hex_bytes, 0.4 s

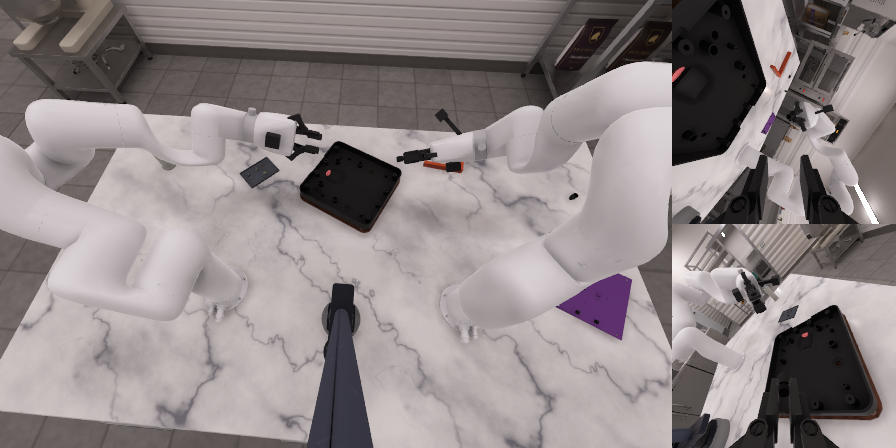R 214 610 508, -93 36 7, 31 66 68, 10. L -67 590 543, 97 23 -8, 24 -89 40, 32. Camera 787, 0 90 44, 100 0 0

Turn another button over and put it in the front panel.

96E68ABAFA12A087FEFFF78281395C5CE7178C8A2C
